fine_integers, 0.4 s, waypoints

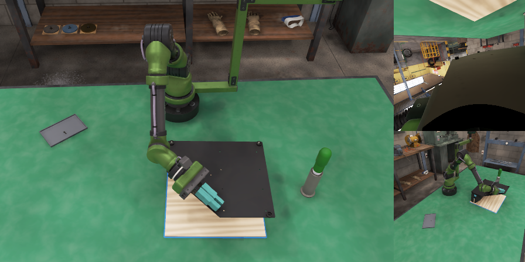R 539 85 151, 63 71 -32, -75 67 0, 6. Camera 1041 -29 1005, -67 7 -74, 8 100 3
53854,8545,15114,-7940,17719,5673,607

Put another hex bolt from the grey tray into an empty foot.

53845,8319,14904,-7935,17719,5676,15
